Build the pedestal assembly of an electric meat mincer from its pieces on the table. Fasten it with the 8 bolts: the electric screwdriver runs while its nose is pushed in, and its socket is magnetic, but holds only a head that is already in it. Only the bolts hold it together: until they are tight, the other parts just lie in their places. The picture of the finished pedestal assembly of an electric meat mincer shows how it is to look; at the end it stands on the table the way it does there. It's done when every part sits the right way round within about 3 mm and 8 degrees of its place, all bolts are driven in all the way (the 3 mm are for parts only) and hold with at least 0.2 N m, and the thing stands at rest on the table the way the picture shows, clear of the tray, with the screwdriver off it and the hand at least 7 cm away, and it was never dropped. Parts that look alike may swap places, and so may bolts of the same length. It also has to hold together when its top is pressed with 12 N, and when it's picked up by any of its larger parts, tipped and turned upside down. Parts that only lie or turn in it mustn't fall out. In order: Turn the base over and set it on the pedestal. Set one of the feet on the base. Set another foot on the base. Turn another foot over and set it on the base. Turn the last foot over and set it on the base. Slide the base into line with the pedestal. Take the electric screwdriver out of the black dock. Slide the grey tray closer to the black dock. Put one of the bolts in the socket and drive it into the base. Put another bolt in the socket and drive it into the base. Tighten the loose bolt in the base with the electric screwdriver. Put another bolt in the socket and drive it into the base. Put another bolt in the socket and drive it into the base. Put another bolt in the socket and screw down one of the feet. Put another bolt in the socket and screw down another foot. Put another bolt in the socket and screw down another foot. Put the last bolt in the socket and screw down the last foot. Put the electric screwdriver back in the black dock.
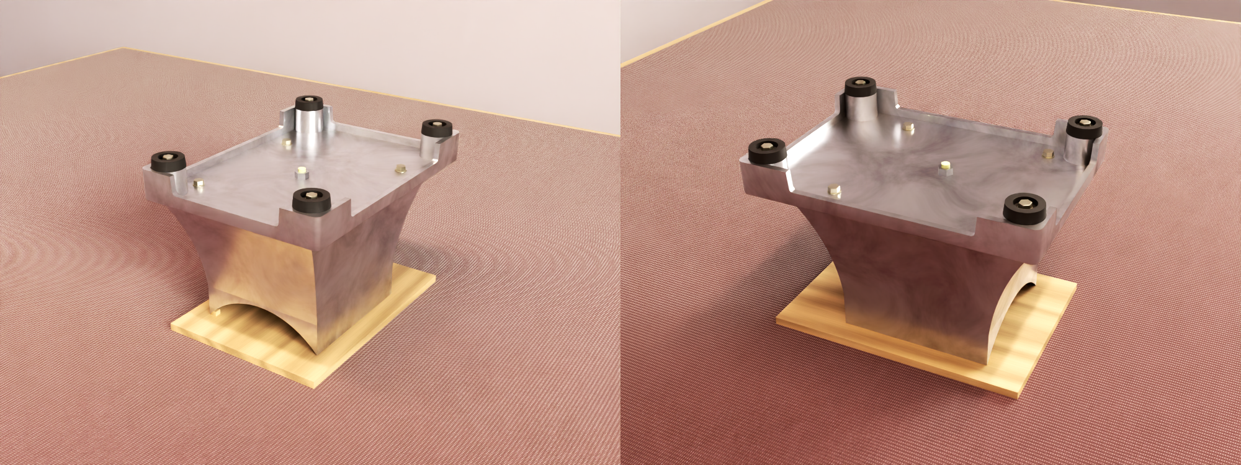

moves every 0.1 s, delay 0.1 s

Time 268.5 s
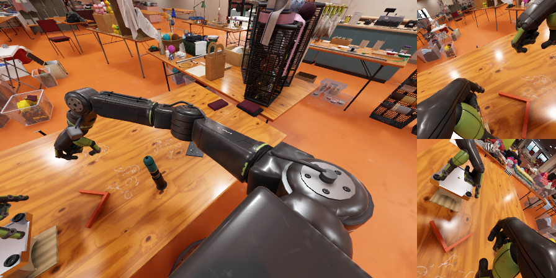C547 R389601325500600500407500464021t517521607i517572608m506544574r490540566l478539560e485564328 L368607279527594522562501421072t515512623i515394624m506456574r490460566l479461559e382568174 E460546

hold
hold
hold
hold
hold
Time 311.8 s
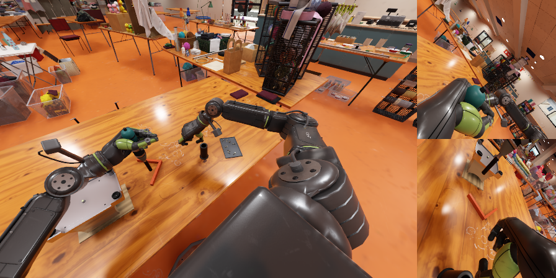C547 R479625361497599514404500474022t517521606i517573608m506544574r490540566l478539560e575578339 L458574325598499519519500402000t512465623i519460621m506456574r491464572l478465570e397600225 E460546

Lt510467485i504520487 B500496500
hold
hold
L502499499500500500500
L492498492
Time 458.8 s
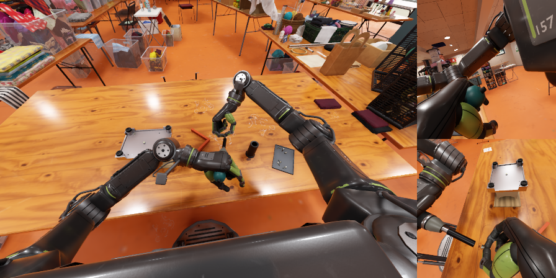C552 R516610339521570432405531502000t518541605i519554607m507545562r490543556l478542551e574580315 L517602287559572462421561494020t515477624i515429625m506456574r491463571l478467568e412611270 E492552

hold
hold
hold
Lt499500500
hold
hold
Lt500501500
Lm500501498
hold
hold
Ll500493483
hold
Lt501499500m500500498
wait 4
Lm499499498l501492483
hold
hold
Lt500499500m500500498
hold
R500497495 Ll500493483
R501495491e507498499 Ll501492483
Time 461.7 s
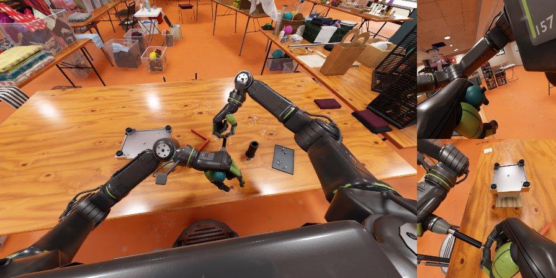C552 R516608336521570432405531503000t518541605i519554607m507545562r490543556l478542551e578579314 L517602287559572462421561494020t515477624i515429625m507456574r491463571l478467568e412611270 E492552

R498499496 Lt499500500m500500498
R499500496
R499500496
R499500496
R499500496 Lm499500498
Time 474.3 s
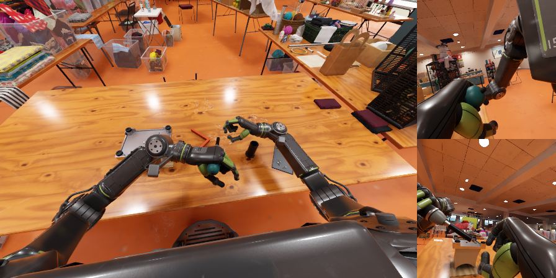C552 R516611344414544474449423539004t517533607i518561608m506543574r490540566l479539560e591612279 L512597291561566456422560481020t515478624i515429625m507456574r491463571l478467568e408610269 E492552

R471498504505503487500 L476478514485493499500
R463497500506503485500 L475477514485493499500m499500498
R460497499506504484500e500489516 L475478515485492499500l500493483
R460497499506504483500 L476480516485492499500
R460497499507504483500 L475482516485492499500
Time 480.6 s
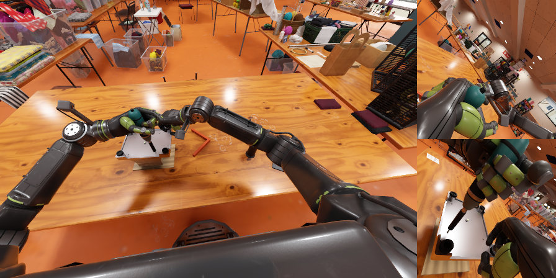C552 R457611346476597510410475536004t517533607i518561608m506543574r490540566l479539560e560593312 L460575323593500462463503407021t515478625i515429625m506456574r490463571l478467568e382595249 E492552

L500500499
hold
L500499498
L500498499t499500500
hold
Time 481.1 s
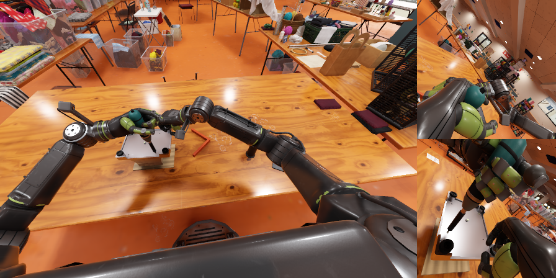C552 R457611346476597510410475536004t517533607i518561608m506543574r490540566l479539560e560593312 L459576323593500463463503407019t515477624i515429625m506456574r491463571l478467568e382595249 E492552

L501498500t499501500
L501499500
L502499501t500501501l500492483
L503498500
L503498499m501500498
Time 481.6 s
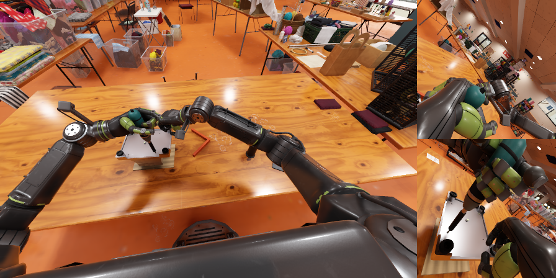C552 R457611346476597510410475536004t517533607i518561608m506543574r490540566l479539560e560593312 L459576324593500463463503407020t514478624i515429625m506456574r491463571l478467568e382595249 E492552

L503499497
Lt501499500
L501499497m500500498
L500499497l500492483
L499499498
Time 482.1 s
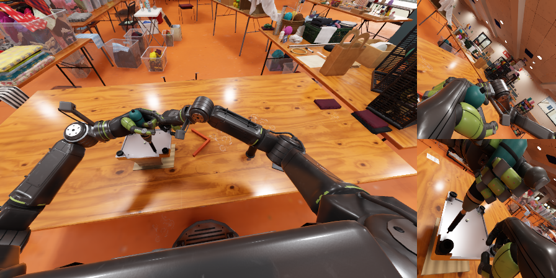C552 R457611346476597510410475536004t517533607i518561608m506543574r490540566l479539560e560593312 L460576323593500462462503407021t515478625i515429625m507456574r491463571l478467568e382596249 E492552

Lt500499499e497496501
L500499500
L501499501
L502499500t500499500m499500498
L503500499
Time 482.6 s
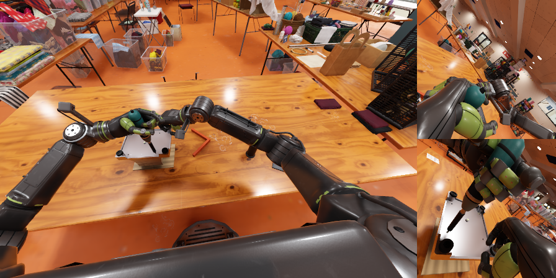C552 R457611346476597510410475536004t517533607i518561608m506543574r490540566l479539560e560593312 L459576323593500462462503407020t515478624i515429625m507456574r491463571l478467568e382595249 E492552

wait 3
Lt500501500
Lm500500498
hold
Ll501492483
hold
Lm501500498
hold
Ll501494484
hold
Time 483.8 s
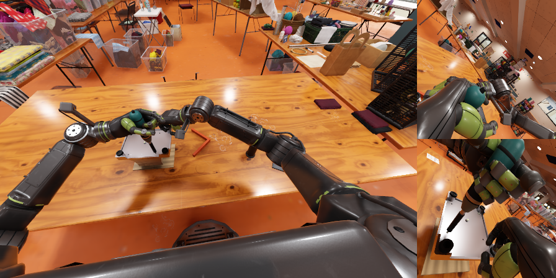C552 R457611346476597510410475536004t517533607i518561608m506543574r490540566l479539560e560593312 L460577323593500463463503407020t515478624i515429625m507456574r491463571l478467568e382595249 E492552

Lt499499501l500493483
Ll501494484
Lm500500498l500492483
Lt500499500
Lm499500498
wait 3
Lt501499499
hold
Lt501500499
hold
Lm500500499
hold
hold
Lm501500498
L502498500r500494489
L502498501t499500501
hold
L502498499m500500498
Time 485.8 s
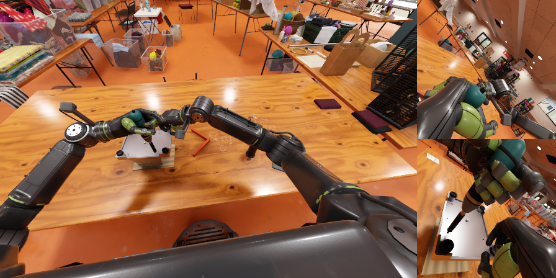C552 R457611346476597510410475536004t517533607i518561608m506543574r490540566l479539560e560593312 L460576324593500463463502407020t515478624i515429625m507456575r491463571l478467568e382595249 E492552

hold
hold
Lr499494489
Lm499500498l500493484
hold
hold
Lt501500499
hold
Lm500500498
hold
hold
Lt500499501
hold
Lm501500498
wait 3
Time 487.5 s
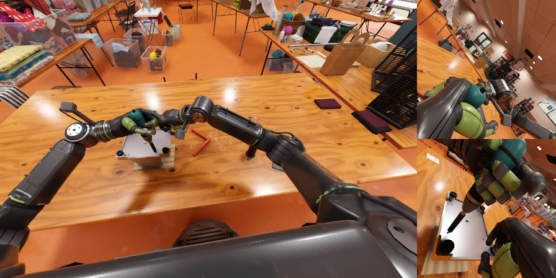C552 R457611346476597510410475536004t517533607i518561608m506543574r490540566l479539560e560593312 L460576324593500463463503407020t515478625i515429625m506456574r490463571l478467568e382595249 E492552

Ll500492483
hold
Lm499499498
Lt499500499
hold
Lm500500498
hold
Ll501492483
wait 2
L502499499t500500501
Ll500492483
Lt501499501l501494484
Lt501499500l500492483
Ll501493484
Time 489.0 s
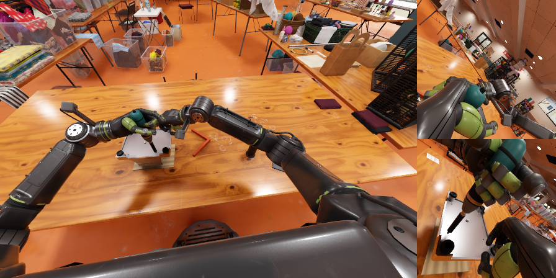C552 R457611346476597510410475536004t517533607i518561608m506543574r490540566l479539560e560593312 L460577324593500463463502407020t515478625i515429625m506456574r490463571l478467568e382595249 E492552

Ll500492483
Ll501492484
Ll501494485
Ll500492484
Lm501500498l501494485
Ll500493484
Ll500492484
Lm500500498
hold
hold
hold
hold
Lt499500499m499500498
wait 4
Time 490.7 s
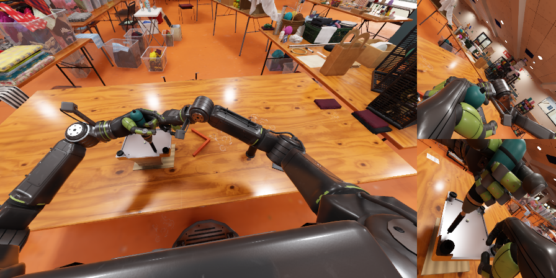C552 R457611346476597510410475536004t517533607i518561608m506543574r490540566l479539560e560593312 L460577324593500463463502407020t515478624i515429625m506456574r490463571l478467568e382595249 E492552

hold
Lt500500501m500500498
Lt501500501
Lm501500498
L501499499
L500500499l500493483
L500501499
L501501499
L501501500
L501501500
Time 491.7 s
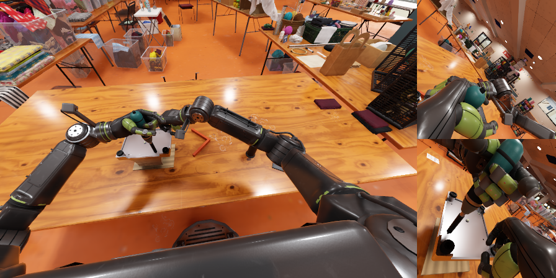C552 R457611346476597510410475536004t517533607i518561608m506543574r490540566l479539560e560593312 L460578324593500462463503407020t515478625i515429625m507456574r491463571l478467568e382595249 E492552

L502501499m499500498
L502502499
L501502499
L501502499
hold
L500502499l500492483
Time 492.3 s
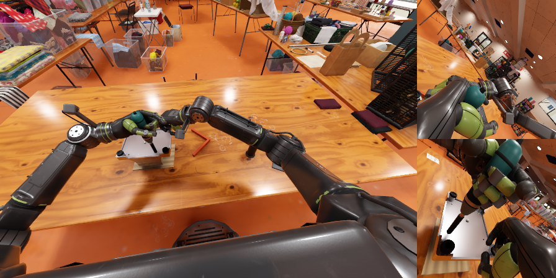C552 R457611346476597510410475536004t517533607i518561608m506543574r490540566l479539560e560593312 L460578324593501463463503407020t515478625i515429625m506456574r491463571l478467568e382596249 E492552

hold
L501502499m500500498
Lt499499499l500492483
L501503499
Lm501500498
hold
L501503499
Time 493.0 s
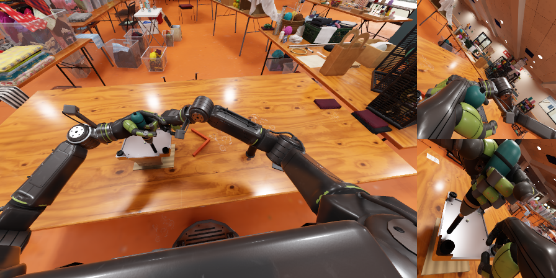C552 R457611347476597510410475536004t517533607i518561608m506543574r490540566l479539560e560593312 L460579324593501463463503407019t515477624i515429625m506456574r491463571l479467568e382596249 E492552

hold
L501503500
Lt500500501m499500499
hold
L500503499t501500501
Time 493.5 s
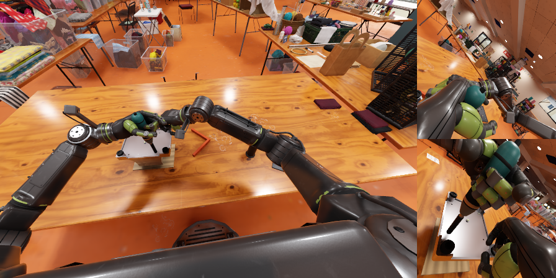C552 R457611347476597510410475536004t517533607i518561608m506543574r490540566l479539560e560593312 L460579324593501463462503407019t515477624i515429625m507456574r491463571l479467568e382596249 E492552

Lt501500500
hold
L500503499m500500498
L500504500
L500504500
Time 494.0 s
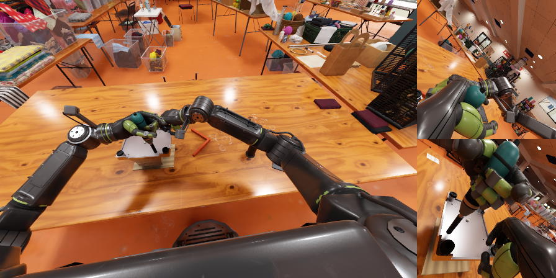C552 R457611347476597510410475536004t517533607i518561608m506543574r490540566l479539560e560593312 L460579324593501462462503407020t515478625i515429625m506456575r491463571l479467568e382596249 E492552

L500504500
L500504499
hold
L500504499l500492484
L500505499
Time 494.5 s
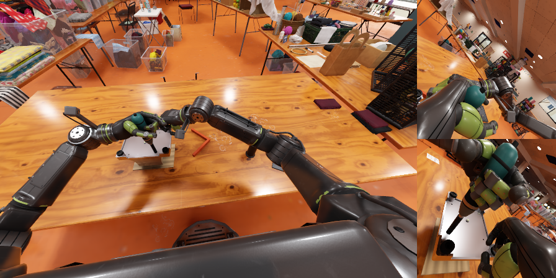C552 R457611347476597510410474536004t517533607i518561608m506543574r490540566l479539560e559593312 L460580324593501462462503407020t515478624i515429625m506456574r491463571l479467568e382596249 E492552

hold
L501504500
hold
L500504500m501500498
L500504500
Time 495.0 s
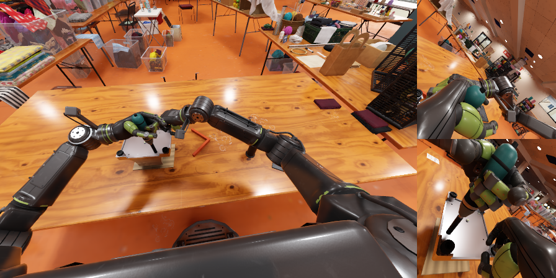C552 R457611347476597510410475536004t517533607i518561608m506543574r490540566l479539560e559593312 L460580324593501462462503407020t515478624i515429625m506456574r491463571l479466568e382596249 E492552

hold
Lt499499500m500500498
hold
hold
Lm499500498
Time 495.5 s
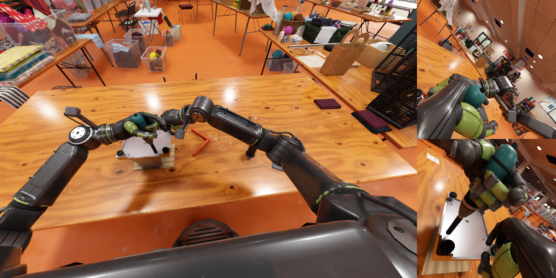C552 R457611347476597510410475536004t517533607i518561608m506543574r490540566l479539560e559593312 L460580324593501463463503407020t515477624i515429625m507456574r491463571l479466568e382596249 E492552

hold
Ll499493483
hold
Lt501500499
hold
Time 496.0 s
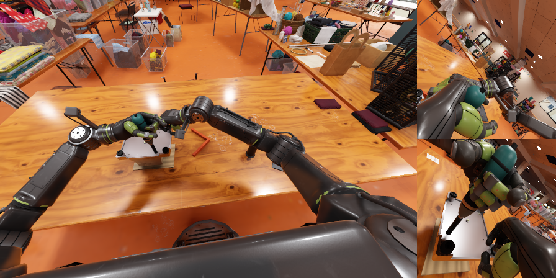C552 R457611347476597510410475536004t517533607i518561608m506543574r490540566l479539560e559593312 L460580324593501463463503407020t514477624i515429625m506456574r491463571l478467568e382596249 E492552

Lt501500500
Ll500493483
Ll500493483
Lr499495489
Lm500500499
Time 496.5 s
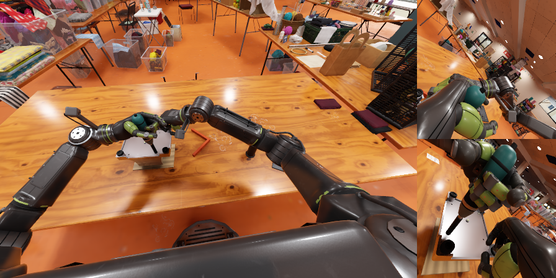C552 R457611347476597510410475536004t517533607i518561608m506543574r490540566l479539560e559593312 L460580324593501463463503407020t515478624i515429625m506456574r491463571l479467568e382596249 E492552

hold
hold
Lm501500498
Lt499500500
hold
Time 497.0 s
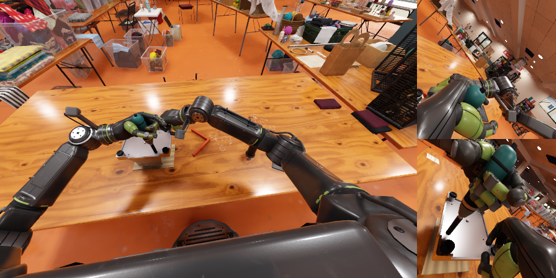C552 R457611347476597510410475536004t517533607i518561608m506543574r490540566l479539560e560593312 L460580324593501463463503407020t515478624i515429625m506456575r490463571l479467568e382596249 E492552

hold
Lm500500498
hold
Lm499500498
Ll500492483
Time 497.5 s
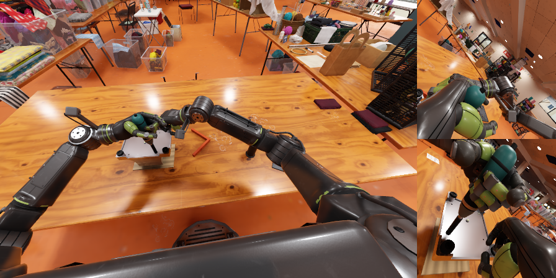C552 R457611347476597510410475536004t517533607i518561608m506543574r490540566l479539560e559593312 L460580324593501463462503407020t515478624i515429625m507457574r490463571l479467568e383596249 E492552

hold
hold
Lt501500500l501492483
Ll500493483
Lm500499498
